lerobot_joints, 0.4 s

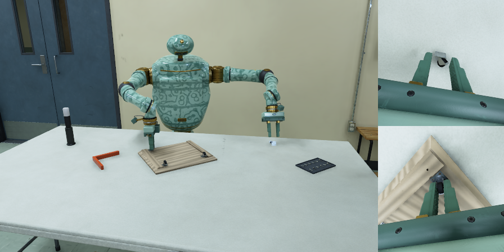R joints 99 16 -93 53 -122 100 101, 665 -152 41, -1 1 -100, -100 9 1, 11. L joints 105 75 -104 90 -114 64 0, 582 487 55, 40 -1 -92, -2 -100 0, 32. Torso joints 200. Base. Camera 2025 8 578, -95 2 -30, 3 100 -2
{"right_j1.pos": 99.2, "right_j2.pos": 16.4, "right_j3.pos": -93.0, "right_j4.pos": 52.6, "right_j5.pos": -121.6, "right_j6.pos": 100.0, "right_j7.pos": 100.9, "right_grip.pos": 10, "left_j1.pos": 105.4, "left_j2.pos": 74.5, "left_j3.pos": -103.5, "left_j4.pos": 90.0, "left_j5.pos": -113.9, "left_j6.pos": 64.1, "left_j7.pos": -0.1, "left_grip.pos": 29, "t1.pos": 200.5, "forward.pos": 0.0, "left.pos": 0.0, "turn_left.pos": 0.0}

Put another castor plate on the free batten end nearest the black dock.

{"right_j1.pos": 98.8, "right_j2.pos": 16.1, "right_j3.pos": -93.0, "right_j4.pos": 51.8, "right_j5.pos": -121.6, "right_j6.pos": 99.5, "right_j7.pos": 100.7, "right_grip.pos": 0, "left_j1.pos": 105.3, "left_j2.pos": 74.5, "left_j3.pos": -103.5, "left_j4.pos": 89.9, "left_j5.pos": -113.8, "left_j6.pos": 64.0, "left_j7.pos": -0.1, "left_grip.pos": 29, "t1.pos": 200.5, "forward.pos": -0.1, "left.pos": -0.2, "turn_left.pos": 0.0}
